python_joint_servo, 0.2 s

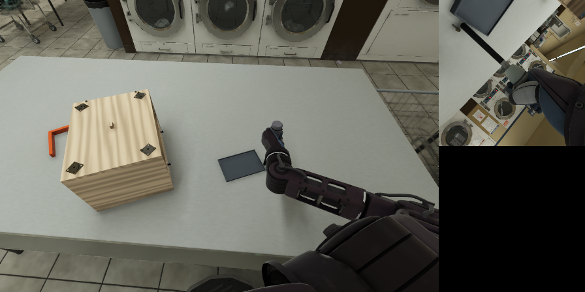R joints -9 56 -22 118 -39 -68 2, 432 -411 142, 33 -94 -10, 93 35 -13, 0, tips 29 53 86, 16 30 59, 5 29 59, -7 25 55, -18 25 53. Torso joints 679. Base. Head -26 51. Camera 118 -36 634, 56 -27 -78, -44 -90 0
arm.servo_j([-0.165, 0.973, -0.382, 2.061, -0.672, -1.184, 0.041])
arm.gripper.move(0.000)
arm.move_thumb(0.029, 0.053, 0.086)
arm.move_index(0.016, 0.030, 0.059)
arm.move_middle(0.005, 0.029, 0.059)
arm.move_ring(-0.007, 0.025, 0.055)
arm.move_little(-0.018, 0.025, 0.053)
torso.move(0.679)
base.move(0.000, 0.000, 0.000)
head.move(-0.450, 0.897)

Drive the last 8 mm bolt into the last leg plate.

arm.servo_j([-0.167, 0.970, -0.382, 2.060, -0.672, -1.182, 0.043])
arm.move_thumb(0.028, 0.056, 0.085)
arm.move_index(0.017, 0.039, 0.046)
arm.move_middle(0.004, 0.039, 0.051)
arm.move_ring(-0.009, 0.036, 0.045)
arm.move_little(-0.018, 0.033, 0.040)
head.move(-0.448, 0.897)
